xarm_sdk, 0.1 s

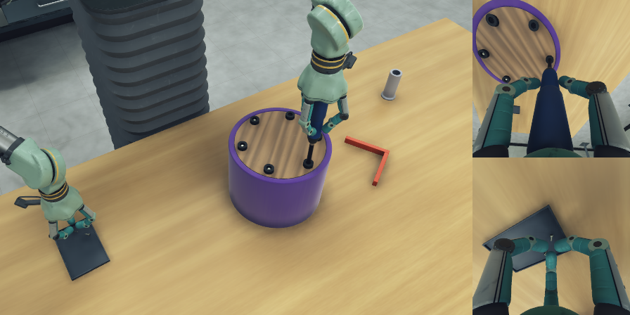R 426 -389 27, 0 0 -100, -54 84 0, 11, tips 0 -14 133, 12 7 133, -11 6 132. L 664 134 328, 4 -3 -100, 71 71 1, 27, tips 0 23 147, 19 -18 146, -16 -3 145. Base. Camera 1130 -340 973, -56 34 -76, 51 86 0
right.set_servo_cartesian([425.7, -389.1, 26.9, 179.8, 0.1, -147.1])
right.set_gripper_position(67)
right.move_thumb(0.0, -13.5, 132.6)
right.move_index(12.3, 7.1, 132.5)
right.move_middle(-11.4, 6.5, 132.1)
left.set_servo_cartesian([664.0, 134.4, 328.0, 179.6, 2.5, 134.9])
left.set_gripper_position(163)
left.move_thumb(0.0, 22.5, 146.6)
left.move_index(19.0, -18.2, 146.2)
left.move_middle(-15.7, -3.1, 144.9)
base.move(0.0, 0.0, 0.0)

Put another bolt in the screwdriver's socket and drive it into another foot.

right.set_servo_cartesian([426.5, -389.0, 26.3, 179.8, 0.0, -147.1])
right.set_gripper_position(68)
right.move_thumb(0.0, -13.6, 132.7)
right.move_index(11.6, 7.3, 132.4)
right.move_middle(-11.6, 6.5, 132.1)
left.set_servo_cartesian([662.7, 136.2, 311.6, 180.2, 2.0, 135.0])
left.set_gripper_position(263)
left.move_thumb(0.0, 29.7, 146.6)
left.move_index(26.0, -17.2, 146.2)
left.move_middle(-25.9, -12.4, 145.9)
